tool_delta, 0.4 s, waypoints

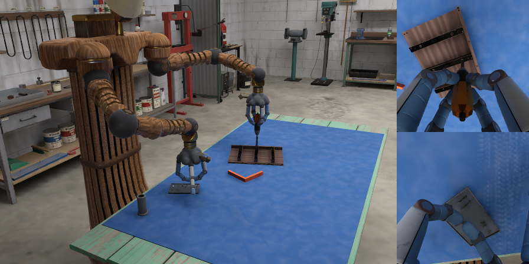R -58 816 1598, 0 100 0, -100 0 -6, 6, tips 0 -13 163, 146 0 157, 0 12 163, -146 0 158. L 326 672 2046, 0 100 -1, -25 1 97, 24, tips 0 21 179, 22 0 178, 0 -23 179, -22 0 178. Base. Camera 866, -1 33 94, 100 3 0

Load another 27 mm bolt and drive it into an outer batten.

R500500500500500500501t500500500i500500500m500500500r500500500 L500500508500500500486t497474483i470501482m499537475r532501479 B500500500
